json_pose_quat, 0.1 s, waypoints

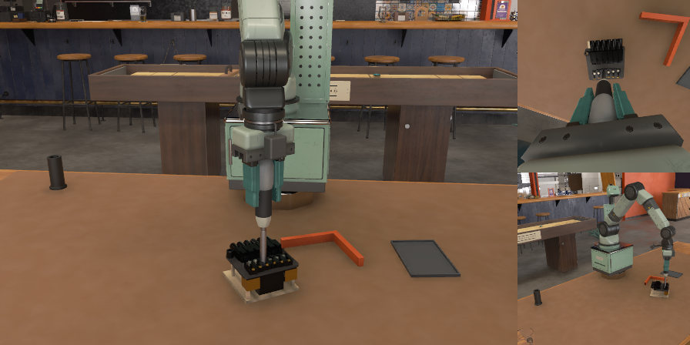R 476 3 188, 0 0 -100, -61 79 0, 35. Camera 1282 79 502, -94 -10 -32, -10 99 0
{"arm": {"position": [0.476, 0.003, 0.188], "rotation": [0.002, 0.325, -0.946, 0.001], "gripper": 0.035}}

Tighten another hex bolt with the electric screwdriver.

{"arm": {"position": [0.476, 0.003, 0.197], "rotation": [-0.001, 0.326, -0.945, 0.000], "gripper": 0.000}}
